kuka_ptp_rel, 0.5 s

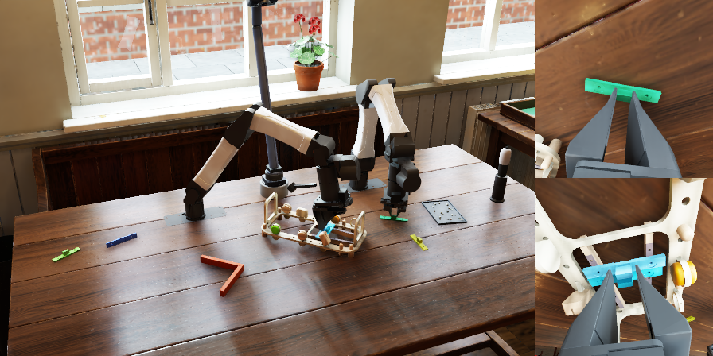R joints 50 35 74 59 91 6, 335 29 51, 15 14 -98, -70 72 0, 27. L joints 7 9 116 55 90 -27, 316 291 29, 0 0 -100, 56 83 0, 17. Camera 1708 -642 952, -84 30 -44, 34 94 -1

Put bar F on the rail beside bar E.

R: PTP_REL {A1 -0.09, A2 -0.03, A3 -2.94, A4 3.35, A5 0.00, A6 0.16}
R: GRIP(34.0)
L: PTP_REL {A1 1.38, A2 -0.59, A3 -2.55, A4 2.36, A5 -0.07, A6 -2.41}
L: GRIP(15.4)
